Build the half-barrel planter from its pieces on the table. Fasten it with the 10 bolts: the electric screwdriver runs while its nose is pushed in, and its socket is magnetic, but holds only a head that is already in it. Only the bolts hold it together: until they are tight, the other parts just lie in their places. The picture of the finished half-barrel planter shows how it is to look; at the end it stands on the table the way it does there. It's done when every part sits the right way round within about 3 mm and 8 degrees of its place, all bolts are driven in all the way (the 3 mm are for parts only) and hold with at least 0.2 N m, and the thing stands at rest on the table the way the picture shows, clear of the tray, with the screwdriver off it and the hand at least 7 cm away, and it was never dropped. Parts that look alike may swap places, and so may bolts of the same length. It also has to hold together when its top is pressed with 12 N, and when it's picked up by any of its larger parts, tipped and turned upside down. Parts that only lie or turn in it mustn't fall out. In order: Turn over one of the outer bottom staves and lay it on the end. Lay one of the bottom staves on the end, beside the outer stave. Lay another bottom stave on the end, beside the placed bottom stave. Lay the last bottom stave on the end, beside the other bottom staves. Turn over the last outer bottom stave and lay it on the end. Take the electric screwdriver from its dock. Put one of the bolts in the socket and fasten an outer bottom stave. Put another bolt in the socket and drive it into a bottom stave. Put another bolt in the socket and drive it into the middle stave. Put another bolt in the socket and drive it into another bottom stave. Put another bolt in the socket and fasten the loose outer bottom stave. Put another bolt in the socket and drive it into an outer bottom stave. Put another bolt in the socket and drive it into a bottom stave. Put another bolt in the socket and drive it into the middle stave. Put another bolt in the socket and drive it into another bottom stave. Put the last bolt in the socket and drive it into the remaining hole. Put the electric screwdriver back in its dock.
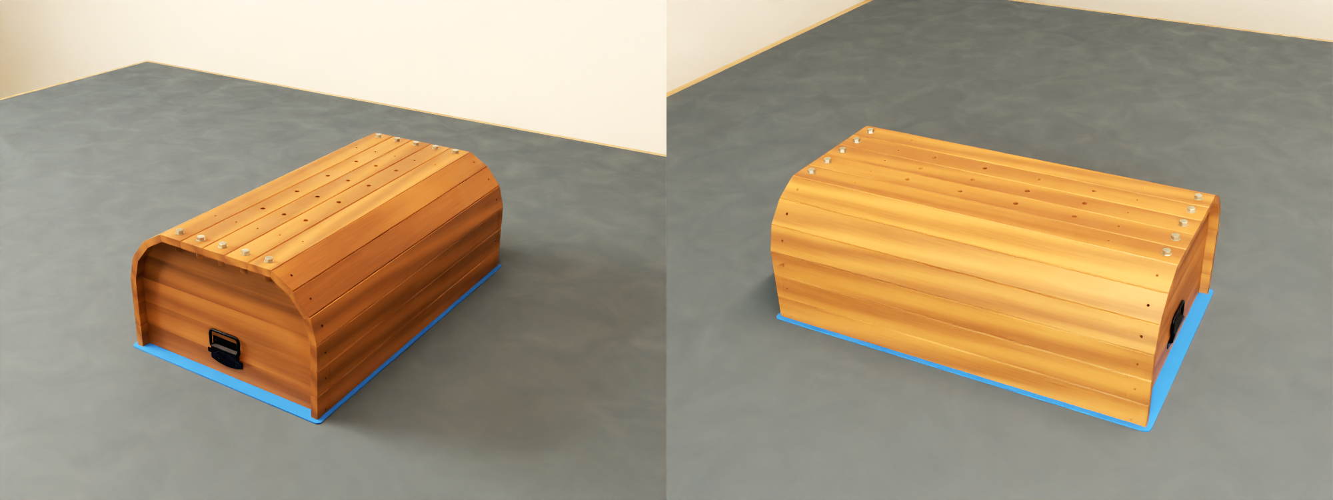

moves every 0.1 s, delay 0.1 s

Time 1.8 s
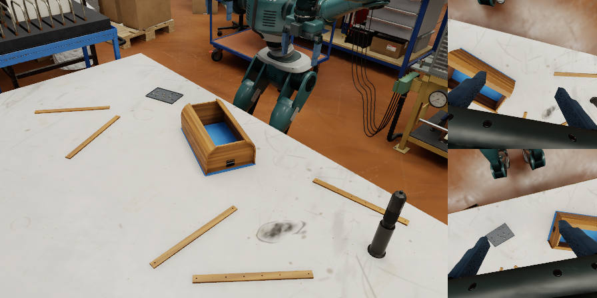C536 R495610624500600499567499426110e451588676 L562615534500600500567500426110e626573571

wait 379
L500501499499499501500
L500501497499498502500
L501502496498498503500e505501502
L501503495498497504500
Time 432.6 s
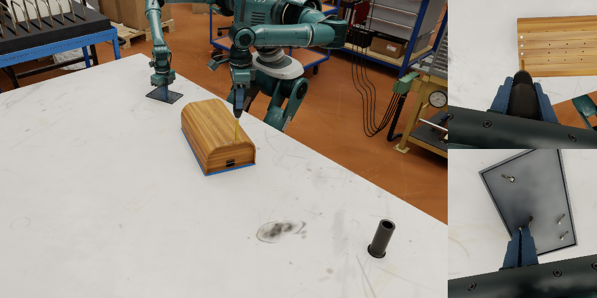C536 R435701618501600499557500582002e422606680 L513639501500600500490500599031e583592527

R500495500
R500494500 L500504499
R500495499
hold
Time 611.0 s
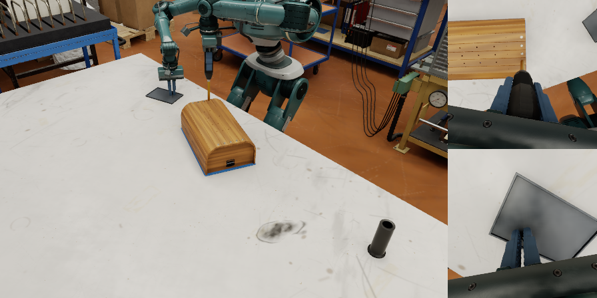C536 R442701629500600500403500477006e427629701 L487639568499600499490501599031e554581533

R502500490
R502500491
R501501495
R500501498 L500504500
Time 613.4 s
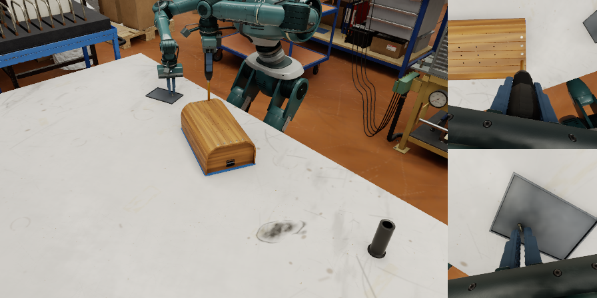C536 R442699630500600500402500479008e427628702 L487640568499600500489500599031e554582533

hold
hold
hold
hold
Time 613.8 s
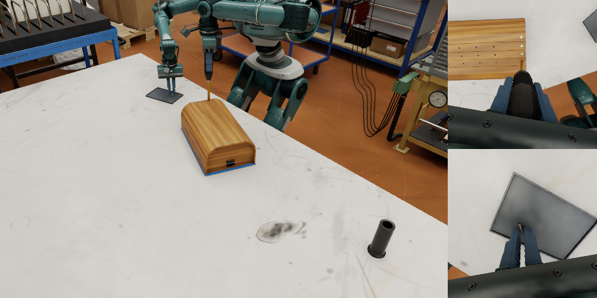C536 R442699630500600500402500479008e427628702 L487640568500600499490501599031e554582533

L500502500
L500500500
L500499500
hold
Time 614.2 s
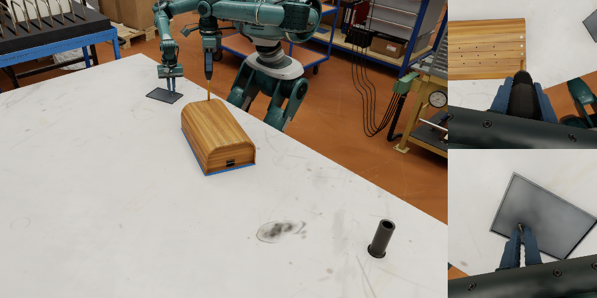C536 R442699630500600500402500479008e427628702 L487640568500600499490501599031e554582533

hold
hold
hold
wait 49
R501501499500499500500e498497498
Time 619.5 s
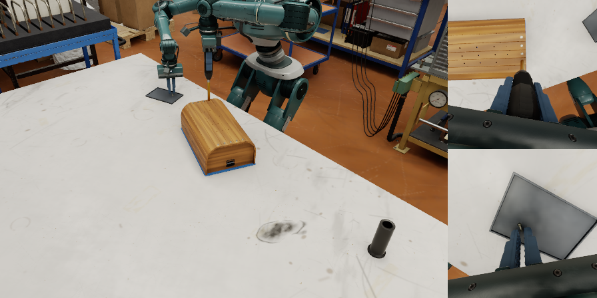C536 R442699630500600500402500479008e427628702 L487639568500600499490501599031e554582533

R501503499
R501505499500499500500
R500505500
R500505500
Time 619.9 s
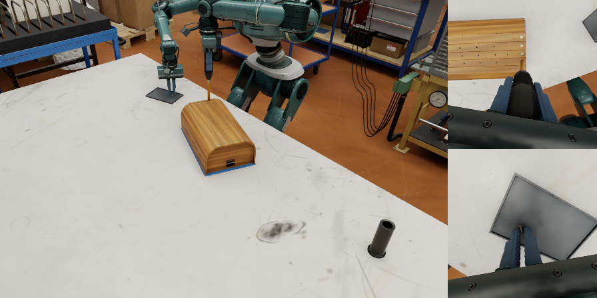C536 R442700629500600500403500478008e427628701 L487639568500600499490501599031e554582533

hold
R500502499
hold
R500500500500500500497
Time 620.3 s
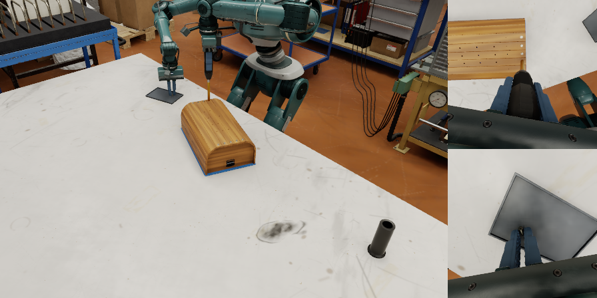C536 R442702629500600500403500477008e427628701 L487639568500600499490501599031e554582533

hold
hold
R500500500500500500497
hold
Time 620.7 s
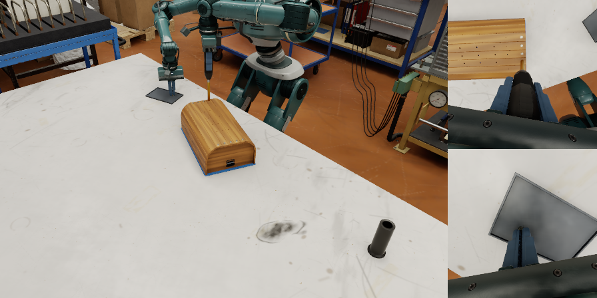C536 R442702629500600500403500477002e427628701 L487639568500600499490501599031e554582533

hold
R500500500500500500505
hold
hold
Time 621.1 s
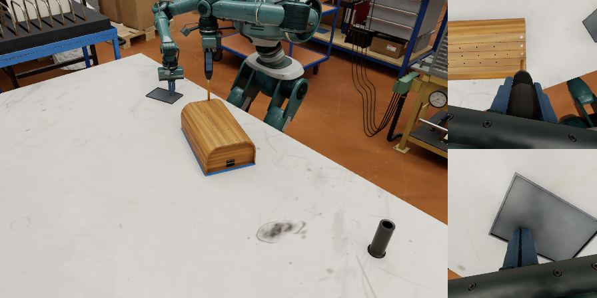C536 R442701629500600500403500477002e427628701 L487639568500600499490501599031e554582533

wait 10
R500499500
R500498500 L500501500
R500495500 L500500500
R500491499500500499500 L500499500
R501486496497498497500 L500498501
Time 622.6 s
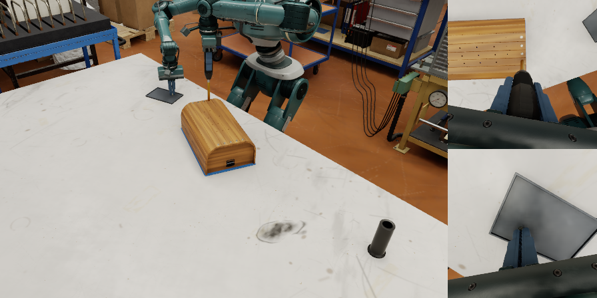C536 R442701629500600500403500477002e427628701 L487639568500600499490501599031e554582533

R502481492494497495500 L500496501
R503479486489495492500 L500494501
R504479482485494488500 L500491501
R506479478481492485500 L497489503500501500500
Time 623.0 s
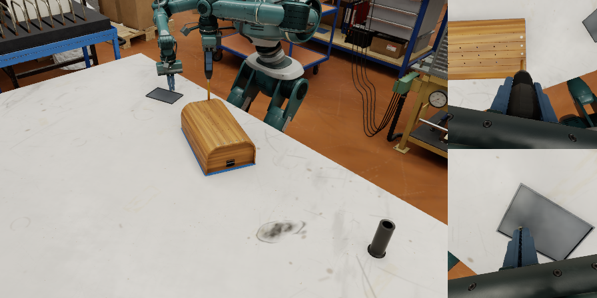C536 R442694627505600494403503474002e426625704 L487639568500600499490501599031e554581533

R508479474476490482500 L492485505500503500500
R509480472473489482500 L486482509500506500500
R508481471472490483500 L481481514500510500500
R508482470471491483500 L473482519500515500500
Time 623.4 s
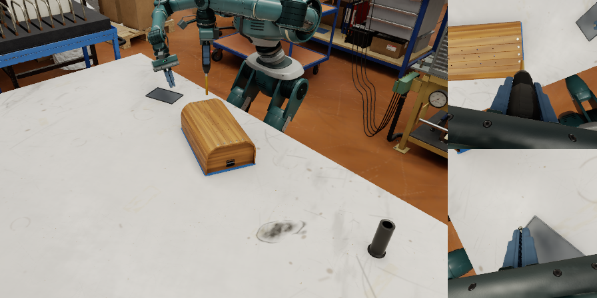C536 R445685617529590468410515459002e428625710 L485634570500600500493500600031e550579535

R508483469469492483500 L465483522500519500500
R508483470469493485500 L460488523500521500500
R509483473470494487500 L458493524500521500500
R509482474472495488500 L463498522500518501500
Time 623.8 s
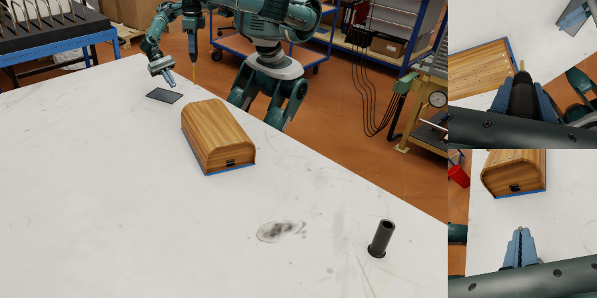C536 R448678605553560440420514442002e431634710 L473627578500600500516500599031e536577543

R509483474476497489500 L470502519500513501500
R508485477482498492500 L480504513500508501500
R508488482488499495500 L488504508500504500500
R506492488493499497500 L494502503500502500500
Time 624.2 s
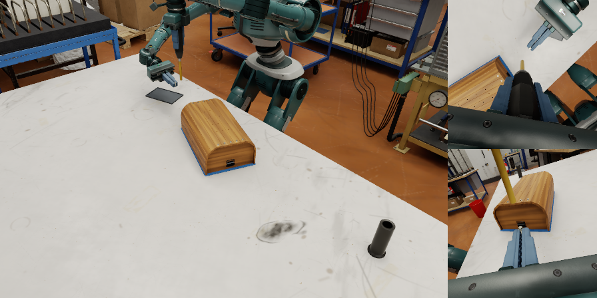C536 R452670593565523427425503434002e436646704 L458627587500600500539500592031e524579553

R505496492
R503497496499500500500 L500499500500500501500
Le502496500
hold
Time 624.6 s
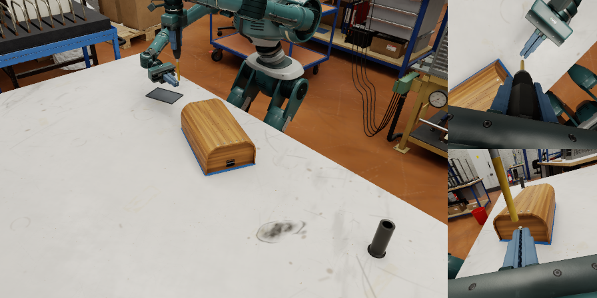C536 R454668589566517426425500433002e437648701 L456628588500600500541500591031e523580554

L500499500
hold
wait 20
R501500499
R502499499
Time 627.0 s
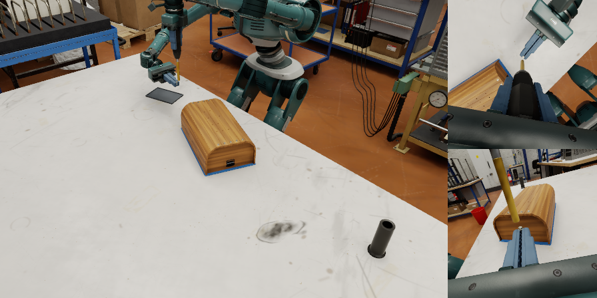C536 R454668589566517426425500433002e437648701 L456628588500600500541500591031e523579554

R504498499
R505498498
R505497498
R504497498
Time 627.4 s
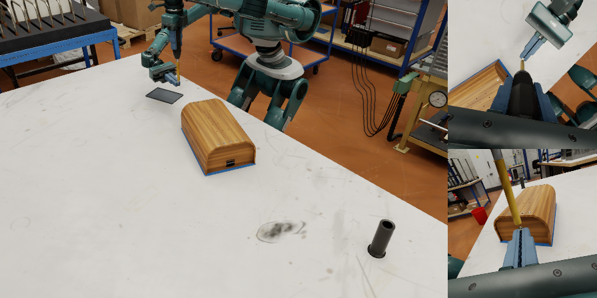C536 R455667588566517426425500434002e437648701 L456628588500600500541500591031e523579554

R502496499
R501496500
R500497500
R501498500
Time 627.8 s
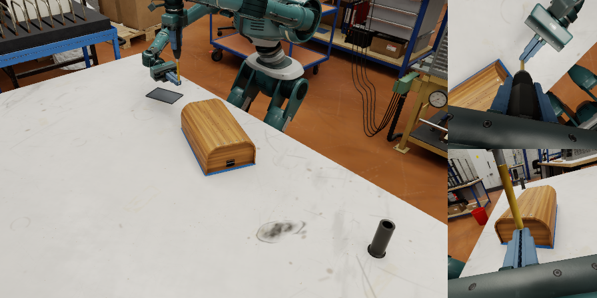C536 R456666588566517426425500433002e436648701 L456628588500600500541501591031e523579554

L500499500500490500500
L500499500500470500500
L499499500500453500500
L500500500500447500500
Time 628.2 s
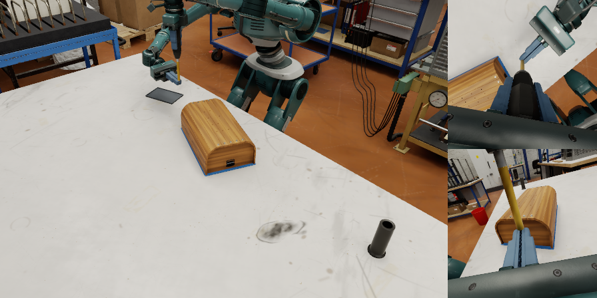C536 R456665588566517426425500433001e436648701 L456628588500600500531500595031e523578554

L500500500500446501500
L500500500500445501500
L499499500500463500500
L499499501500502500500
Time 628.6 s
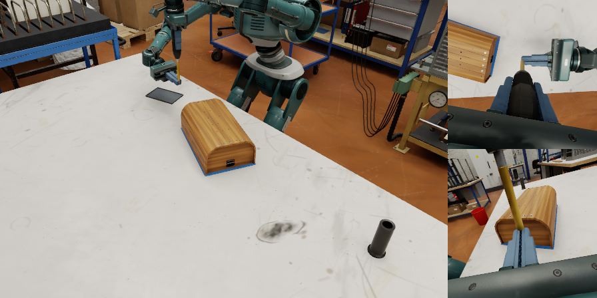C536 R456666588566517426425500434001e436648701 L456628588500600500448500585031e524575555

R500499500 L499499501500533501500
L500500500500544501500
L500500500501537501500
L500500500500519501500
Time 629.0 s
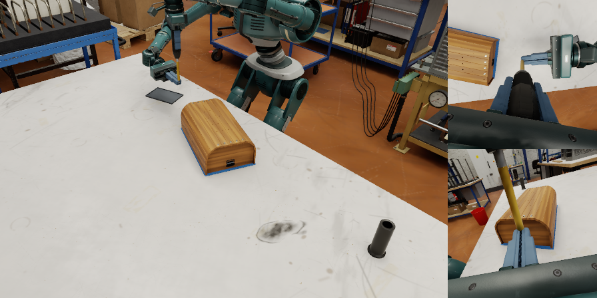C536 R456665588566517426425500434001e436648701 L456628588500600499473501596031e523576555

L500500500500506501500
hold
hold
hold
